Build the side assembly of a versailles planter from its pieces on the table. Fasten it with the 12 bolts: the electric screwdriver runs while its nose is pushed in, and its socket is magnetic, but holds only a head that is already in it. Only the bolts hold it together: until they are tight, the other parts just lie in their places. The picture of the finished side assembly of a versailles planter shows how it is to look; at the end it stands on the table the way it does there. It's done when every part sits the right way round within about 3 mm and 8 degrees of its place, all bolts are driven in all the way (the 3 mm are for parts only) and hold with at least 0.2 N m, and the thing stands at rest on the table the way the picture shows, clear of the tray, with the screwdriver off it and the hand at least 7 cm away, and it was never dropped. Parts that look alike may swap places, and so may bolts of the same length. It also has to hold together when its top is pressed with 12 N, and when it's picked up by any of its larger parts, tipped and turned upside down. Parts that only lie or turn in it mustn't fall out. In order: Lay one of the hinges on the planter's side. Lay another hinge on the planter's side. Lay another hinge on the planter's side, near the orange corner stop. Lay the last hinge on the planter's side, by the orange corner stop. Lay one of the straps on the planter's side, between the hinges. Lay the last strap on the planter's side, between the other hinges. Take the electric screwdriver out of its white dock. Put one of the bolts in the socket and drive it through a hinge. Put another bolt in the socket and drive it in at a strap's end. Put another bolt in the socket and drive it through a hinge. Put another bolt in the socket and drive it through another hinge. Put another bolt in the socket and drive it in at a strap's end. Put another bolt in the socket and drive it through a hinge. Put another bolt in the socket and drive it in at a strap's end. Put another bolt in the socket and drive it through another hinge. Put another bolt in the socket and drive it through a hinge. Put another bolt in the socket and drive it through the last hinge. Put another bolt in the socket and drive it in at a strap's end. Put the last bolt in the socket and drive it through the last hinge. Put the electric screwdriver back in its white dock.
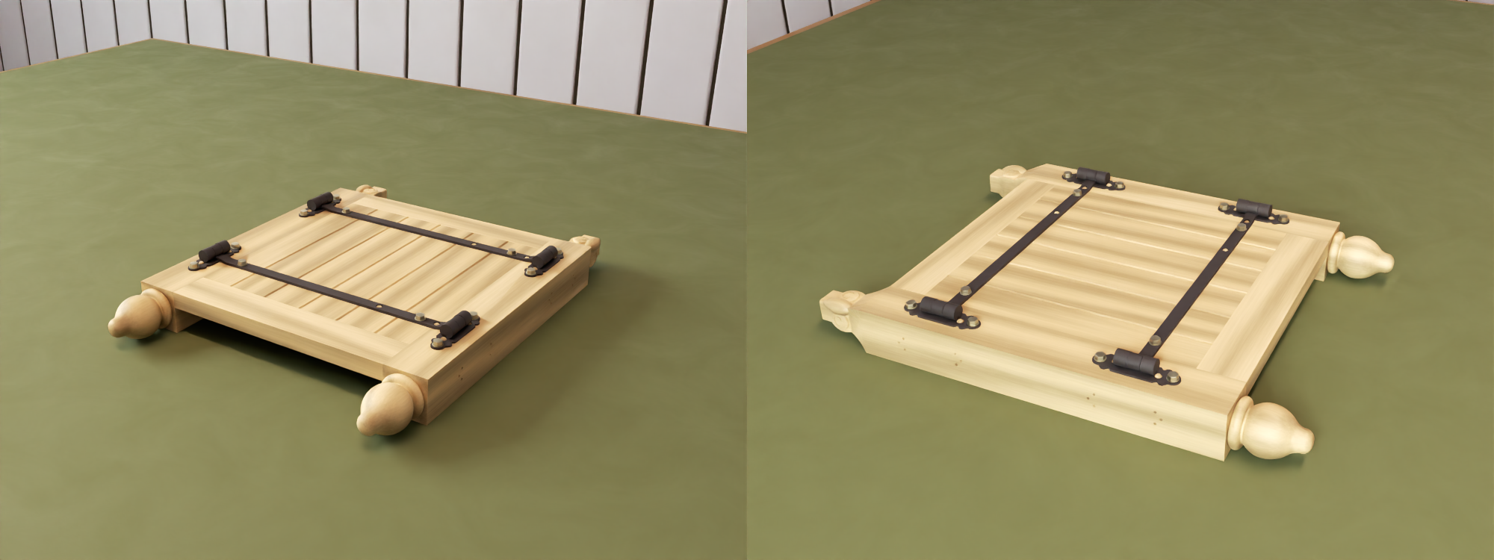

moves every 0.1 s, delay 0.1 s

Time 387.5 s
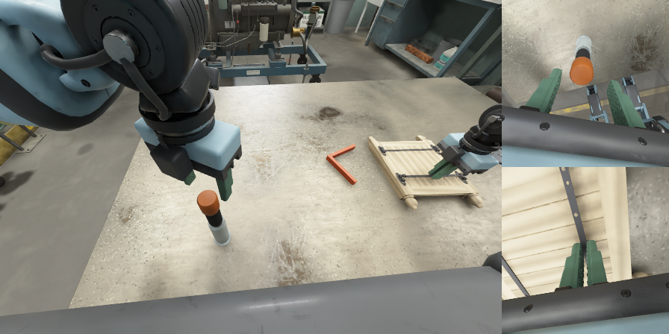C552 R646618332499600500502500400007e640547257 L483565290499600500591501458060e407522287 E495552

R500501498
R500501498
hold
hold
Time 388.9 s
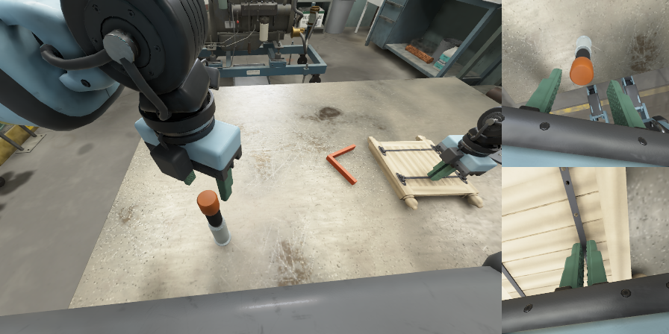C552 R646619331499600500502500400007e640547256 L483565289499600500591501458060e407522287 E495552

R500501501
hold
R500501502
R500501502
R500501501
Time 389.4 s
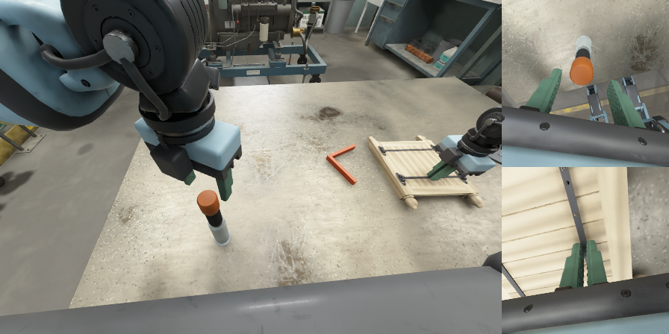C552 R646619332499600500502500400007e640548257 L483565289499600500591501458060e407522287 E495552

hold
R500501500
R500502500
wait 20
R500503500
R500504500
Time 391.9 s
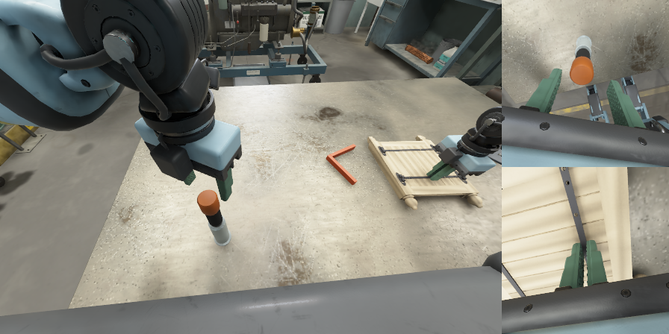C552 R646619332499600500502500400007e640548257 L483565290499600500591501458060e407522287 E495552

R499504499
R499503499
R500503499
R501501499
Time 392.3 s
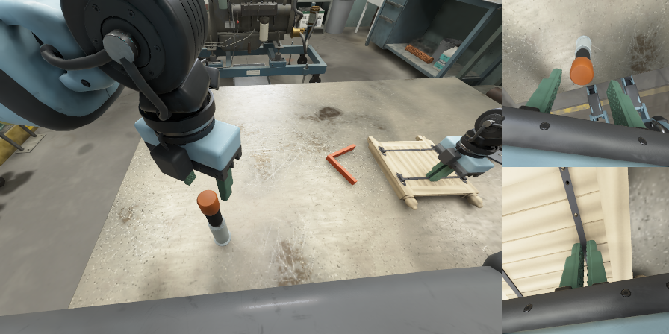C552 R646620331499600500502500400007e640548257 L483565289499600500591501458060e407522287 E495552

hold
R502501500
R501501501
hold
hold
R500501500
R500501499
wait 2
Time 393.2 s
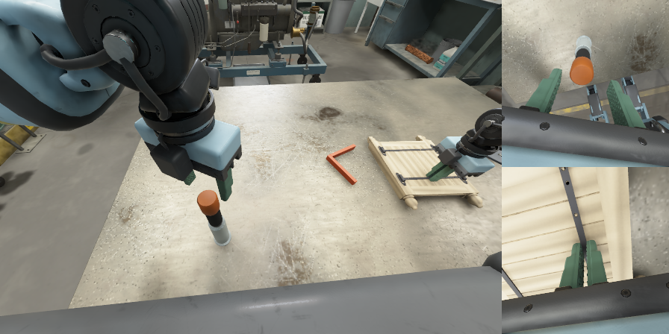C552 R646620331499600500502500400007e640548257 L483565290499600500591501458060e407522287 E495552

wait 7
R500501499500500500512
hold
hold
hold
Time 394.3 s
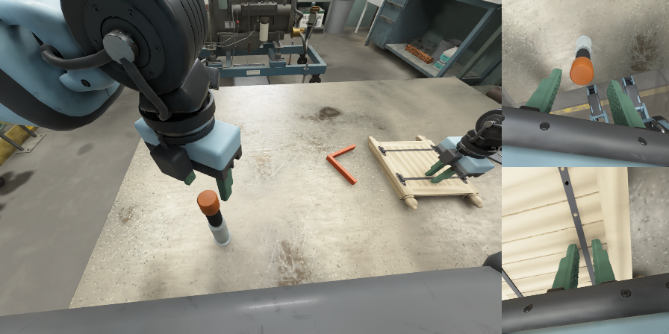C552 R646620331499600500502500400018e640548256 L483565290499600500591501458060e407522287 E495552

hold
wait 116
R501498500
R500494500
R499487500
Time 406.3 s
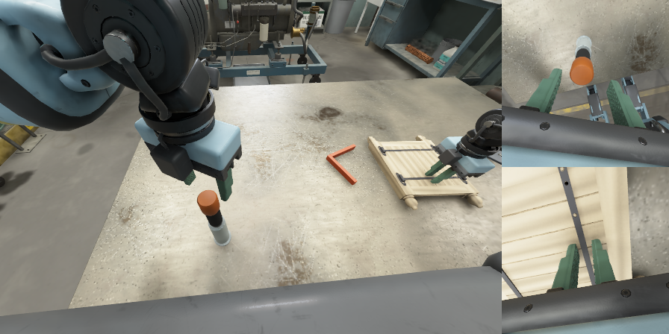C552 R646620331499600500502500400019e640548256 L483565290499600500591501458060e407522287 E495552

R497481498
R492477493
R485475488
R478477482
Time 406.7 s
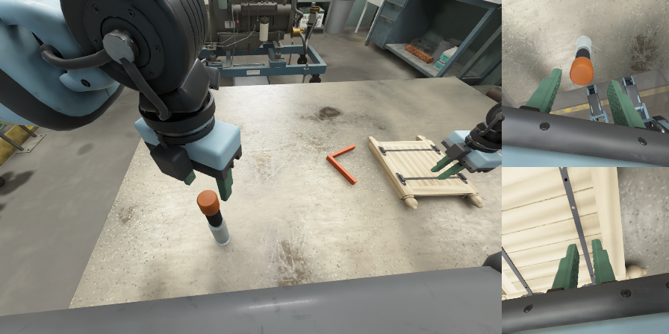C552 R645613330499600500502500400019e641546253 L483565290499600500591501458060e407522287 E495552

R472480477
R470483474
R469484473499500500500
R468484473
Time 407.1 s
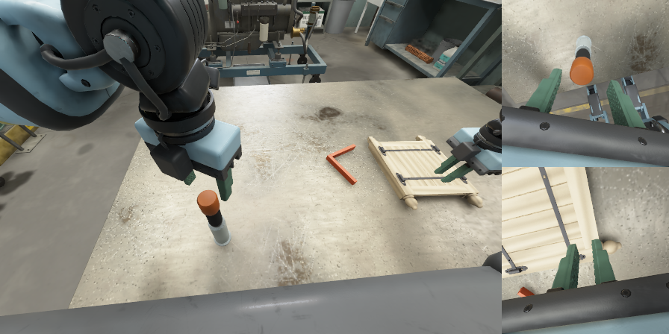C552 R633603320500600500502500400019e645543244 L483565290499600500591501458060e407522287 E495552

R467484472
R468485473500500500500
R473487477
R479490482
